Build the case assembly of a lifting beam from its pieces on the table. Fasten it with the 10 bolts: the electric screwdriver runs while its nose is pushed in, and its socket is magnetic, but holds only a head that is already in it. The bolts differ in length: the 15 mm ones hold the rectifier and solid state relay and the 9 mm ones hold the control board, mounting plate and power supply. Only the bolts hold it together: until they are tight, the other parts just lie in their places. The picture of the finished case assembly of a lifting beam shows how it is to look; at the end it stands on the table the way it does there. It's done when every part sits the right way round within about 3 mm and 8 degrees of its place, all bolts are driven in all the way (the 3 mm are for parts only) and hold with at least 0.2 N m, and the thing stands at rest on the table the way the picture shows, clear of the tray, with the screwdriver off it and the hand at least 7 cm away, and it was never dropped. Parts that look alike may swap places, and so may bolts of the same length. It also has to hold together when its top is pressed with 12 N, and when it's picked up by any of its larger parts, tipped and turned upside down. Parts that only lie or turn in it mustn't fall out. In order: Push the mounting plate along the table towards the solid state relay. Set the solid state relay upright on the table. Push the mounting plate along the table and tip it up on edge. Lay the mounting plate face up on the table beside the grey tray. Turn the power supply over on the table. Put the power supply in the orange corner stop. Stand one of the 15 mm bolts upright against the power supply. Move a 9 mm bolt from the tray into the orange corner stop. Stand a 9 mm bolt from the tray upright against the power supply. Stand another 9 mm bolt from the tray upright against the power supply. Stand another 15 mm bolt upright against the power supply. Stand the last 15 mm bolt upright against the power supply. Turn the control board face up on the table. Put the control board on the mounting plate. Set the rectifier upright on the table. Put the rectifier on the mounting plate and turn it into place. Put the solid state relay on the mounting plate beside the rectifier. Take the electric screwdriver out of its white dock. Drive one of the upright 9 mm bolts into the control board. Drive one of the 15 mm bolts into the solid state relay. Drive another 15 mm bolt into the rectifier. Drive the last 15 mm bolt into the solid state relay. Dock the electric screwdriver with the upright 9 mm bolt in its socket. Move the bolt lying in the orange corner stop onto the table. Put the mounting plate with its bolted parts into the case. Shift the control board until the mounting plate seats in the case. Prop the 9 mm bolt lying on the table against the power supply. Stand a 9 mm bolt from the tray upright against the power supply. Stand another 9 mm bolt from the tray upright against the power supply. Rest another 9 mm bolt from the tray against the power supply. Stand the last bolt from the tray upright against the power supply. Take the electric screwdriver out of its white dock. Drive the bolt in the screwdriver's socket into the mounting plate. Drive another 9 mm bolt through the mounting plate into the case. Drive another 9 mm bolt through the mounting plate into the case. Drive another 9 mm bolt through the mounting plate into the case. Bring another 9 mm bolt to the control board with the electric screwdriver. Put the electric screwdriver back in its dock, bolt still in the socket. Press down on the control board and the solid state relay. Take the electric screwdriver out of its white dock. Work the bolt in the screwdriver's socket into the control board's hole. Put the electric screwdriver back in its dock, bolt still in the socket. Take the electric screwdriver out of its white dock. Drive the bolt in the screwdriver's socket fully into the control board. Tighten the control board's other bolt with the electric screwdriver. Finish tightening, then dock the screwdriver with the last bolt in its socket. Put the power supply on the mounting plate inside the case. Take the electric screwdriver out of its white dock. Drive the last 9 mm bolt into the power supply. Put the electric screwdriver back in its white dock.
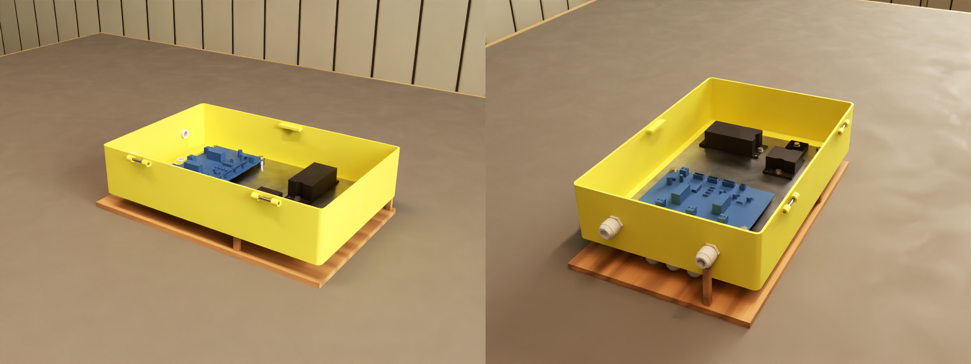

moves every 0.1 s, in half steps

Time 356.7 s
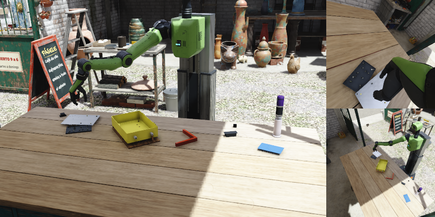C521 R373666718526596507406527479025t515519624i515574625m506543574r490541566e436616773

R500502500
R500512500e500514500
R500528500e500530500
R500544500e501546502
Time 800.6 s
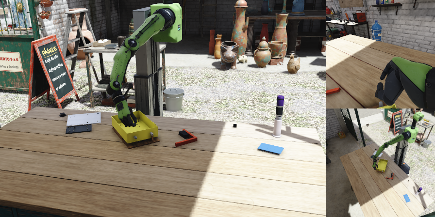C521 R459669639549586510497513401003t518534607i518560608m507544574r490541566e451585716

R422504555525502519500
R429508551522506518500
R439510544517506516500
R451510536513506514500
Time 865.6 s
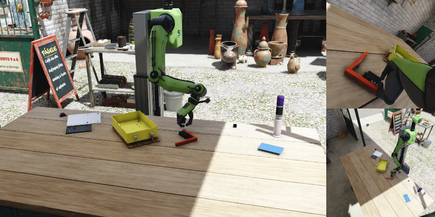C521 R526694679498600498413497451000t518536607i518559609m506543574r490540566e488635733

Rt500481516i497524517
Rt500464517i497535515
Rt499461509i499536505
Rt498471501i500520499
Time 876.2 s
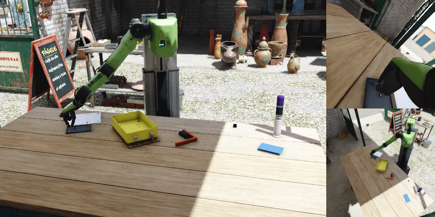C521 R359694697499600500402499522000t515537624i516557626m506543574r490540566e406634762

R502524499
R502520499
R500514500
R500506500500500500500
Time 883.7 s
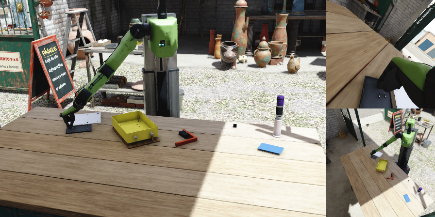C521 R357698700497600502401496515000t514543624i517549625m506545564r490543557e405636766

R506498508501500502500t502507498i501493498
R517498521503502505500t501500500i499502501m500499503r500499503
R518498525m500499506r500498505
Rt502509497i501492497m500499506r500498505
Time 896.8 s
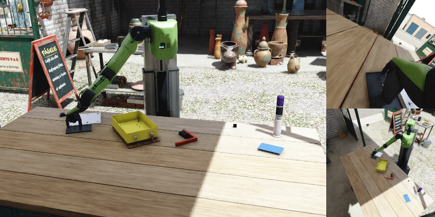C521 R364698698495599491410500543050t515502624i515591626m506543574r490540566e408640764

R489500492500510496500
R480498485500522491500
R480496481500528487500
R489498485501528484500
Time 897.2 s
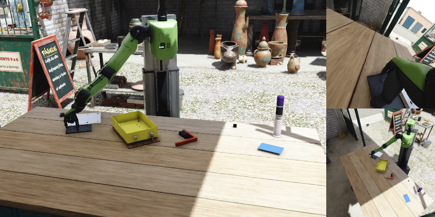C521 R361697695500600491416505554050t515502624i515591626m506543574r490540566e409635755

R500498491503528483500
R508496494502526481500e511452444
R508500498
R504502500
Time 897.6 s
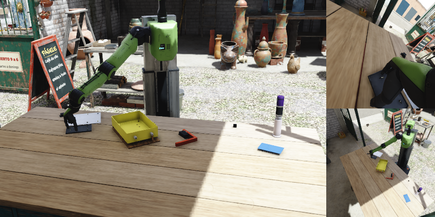C521 R362697694510599491427514567050t515502624i515591626m506543574r490540566e412626744

R503510505500498500500
R501506502
R500504500500498500500
R502502499
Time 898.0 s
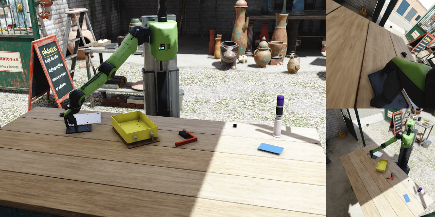C521 R362699694511599492426513566050t515502624i515591626m506543574r490540566e412626744

hold
hold
hold
hold
R503500501500504500500
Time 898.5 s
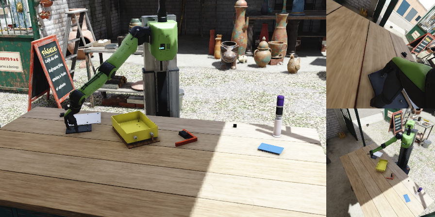C521 R362699694510599492426513566050t515502624i515591626m506543574r490540566e412627744

R507498501500508500500
R509498500500508500500
R511498499500508500500
R509500500
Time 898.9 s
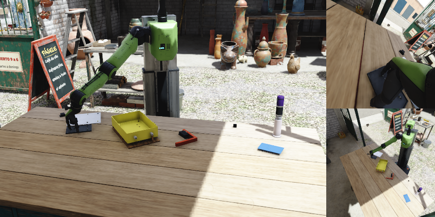C521 R364699694510599491430513571050t515502624i515591626m506543574r490540566e413626744

R509500500500504500500
R506496499500504500500
R502492499500504500500
R499486498500504500500
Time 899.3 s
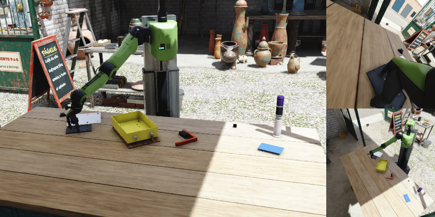C521 R365698694510599491432513572050t515502624i515591626m506543574r490540566e413626743

R498480501500506500500
R498484501
R500492500
hold
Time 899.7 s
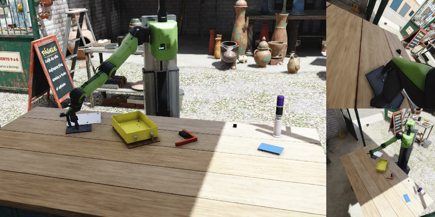C521 R365695694509599491434513574050t515502624i515591626m506543574r490540566e412625743

hold
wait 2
R500502504502496504500t500503498i500497497
R499504512504488509500t500506499i500497500
R500506518504480514500t501516499i501486501m500500498r500501498
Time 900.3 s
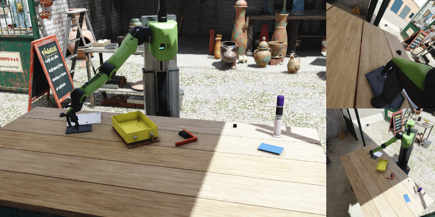C521 R365696695507599492431510572046t515505623i515588624m506543574r490540566e412629746

R500508520502476514500t502528496i502473499m500500497r500500497
R500508520501474515500t504539490i504460491m500500497r500500497
R500508518500472513500t503529491m500500497r500500497
R500508518499472512500t501514495i501486495m500500497r500500497
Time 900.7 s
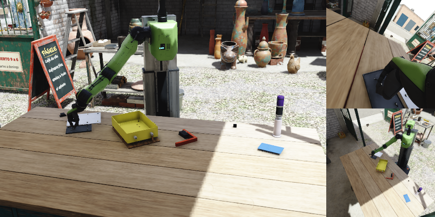C521 R364697699498600494420502560000t518538617i518554620m506543571r490540563e409639758

R500506518499472512500t501509490i501492488m500500497r500500497
R501504515498478510500t502511475i504492472m500500497r500501497
Rt502511476i505492474m500500497r500501497
Rt499497498i500502496m500500506r500499506
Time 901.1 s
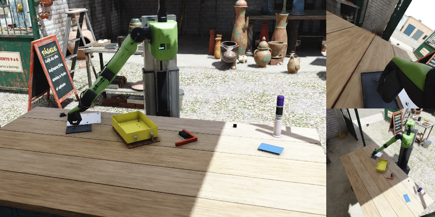C521 R364698702492599492411496545000t519543602i519554604m506543567r490541558e406643767

Rt498491505i499507504r500499506
R500502500r500499506
Rr500500503
Rt500497500m500500501
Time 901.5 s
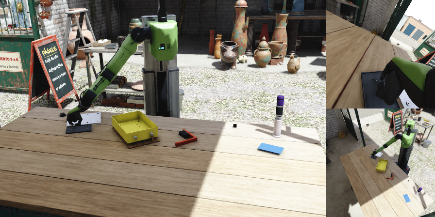C521 R364698702492599492411496545002t517535607i518560608m506543574r490540565e406643767

hold
hold
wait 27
R500494500e502490499
R500480500e502478499
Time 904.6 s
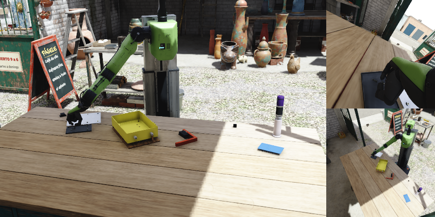C521 R364697702492599492411497545003t517534606i518561608m506543574r490540566e406642767

R500468500e500466500
R502466499e500466500
R500476500
hold
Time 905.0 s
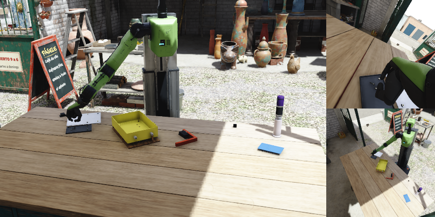C521 R364692702492599492411496545003t517534606i518561608m506543574r490540566e406636767

R500498500
hold
hold
hold
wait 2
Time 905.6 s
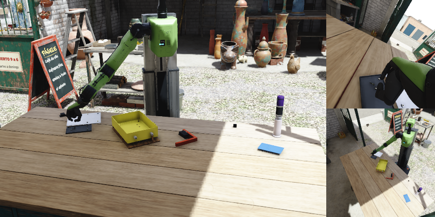C521 R364692702492599492411496545003t517534606i518561608m506543574r490540566e406636767

R499506503
R494518507499502498500
R494530510499504498500
R495534509499504498500
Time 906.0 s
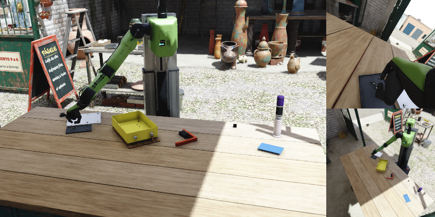C521 R363696703493599492412497547003t517534606i518561608m506543574r490540566e407637767

R496532506498504496500
R497524504
R501518502497500499500
R501514502
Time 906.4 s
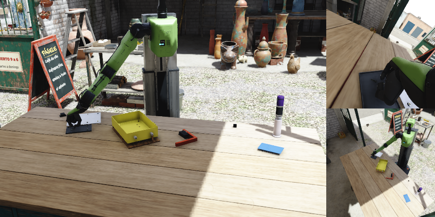C521 R363701704494599491412499548003t517534606i518561608m506543574r490540566e408638766

R501512502499500498500
R500506500499500498500
hold
hold
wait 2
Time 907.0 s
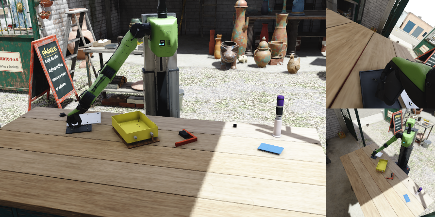C521 R363702704494599491412499548003t517534606i518561608m506543574r490540566e408638766

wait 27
R496500497
R495500494499498498500
R494504492
R494508492498498496500
